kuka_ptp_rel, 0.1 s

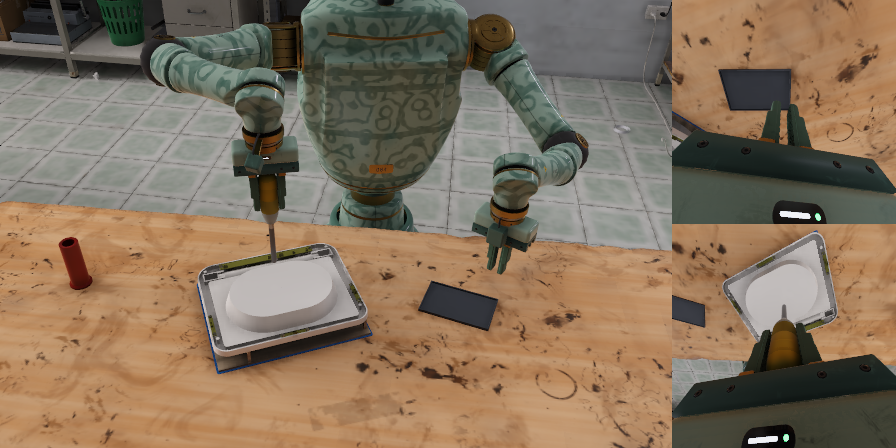R joints 117 45 -98 93 141 -115 80, 527 -251 286, 0 1 -100, 9 -100 -1, 33. L joints 63 29 -49 92 112 -140 60, 532 189 122, 0 0 -100, 64 77 0, 11. Torso joints 283. Base. Camera 1461 -178 937, -80 4 -60, 5 100 0

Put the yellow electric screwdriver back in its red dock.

R: PTP_REL {A1 0.63, A2 2.23, A3 0.04, A4 -1.05, A5 0.81, A6 -1.82, A7 -2.12}
R: GRIP(0.0)
